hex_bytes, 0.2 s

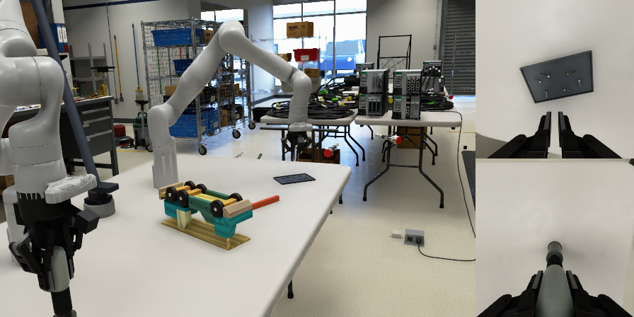R -313 334 636, 0 100 0, -39 0 -92, 35. L 222 406 1700, -3 96 27, -100 -1 -6, 10. Camera 509, -1 24 97, 100 4 0

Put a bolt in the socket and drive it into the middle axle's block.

8007FF800800800800B3B7A67658E87F17ED7E7E13
